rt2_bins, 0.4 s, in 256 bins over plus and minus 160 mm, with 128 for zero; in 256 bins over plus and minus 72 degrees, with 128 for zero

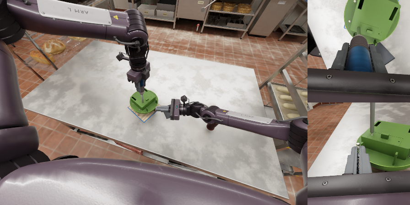R 469 48 140, 0 98 -22, 100 0 0, 2. L 505 144 267, 0 0 -100, 93 -36 0, 34. Base. Head 10 55. Camera 128 12 695, 56 10 -82, 17 -98 0

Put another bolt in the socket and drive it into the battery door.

0 128 128 128 128 128 128 255 128 128 126 128 128 128 255 128 128 128 128 128
